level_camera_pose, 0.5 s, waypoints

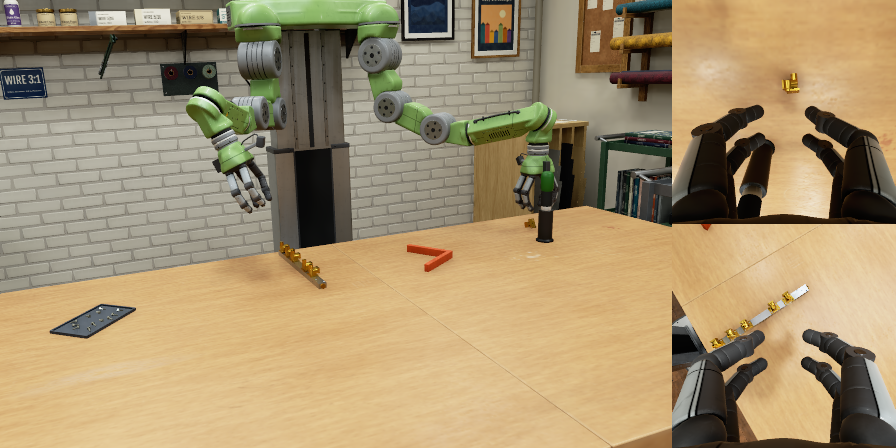R -201 287 1376, 42 91 -7, -16 0 -99, 41, tips 19 -29 146, 18 29 146, -18 28 147, -18 -29 147. L 575 401 1697, 0 100 0, 94 0 33, 45, tips 19 31 146, 18 -31 147, -18 -30 146, -18 31 147. Base. Camera 1242, -1 25 97, 100 5 0
R450572594542591493484500401041t500500500i500500500m500500500r500500500 L644600674500600500594500533045t500500500i500500500m500500500r500500500 B500500500

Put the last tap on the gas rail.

R450572594542591493484500401042t500499500r500499500 L641606688501600497589500545045m500501500r500499500
